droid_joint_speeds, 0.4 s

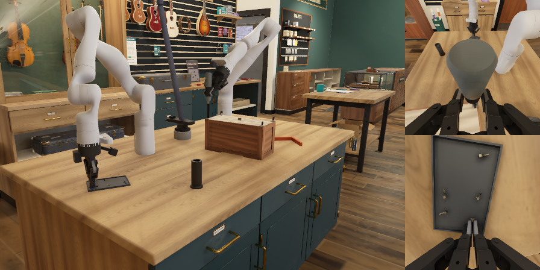R joints -83 46 -27 104 32 38 108, 252 -738 28, 0 0 -100, 94 -33 0, 2. L joints 151 -38 79 130 -123 -16 -18, 260 -80 297, 1 -77 -64, -100 0 -2, 30. Camera 1226 -1304 464, -62 75 -24, 77 64 1

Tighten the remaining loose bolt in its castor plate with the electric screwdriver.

[0.00, 0.00, 0.00, 0.00, 0.00, 0.00, 0.00, 0.98, -0.02, 0.01, -0.01, 0.02, 0.00, 0.01, -0.01, 1.00]
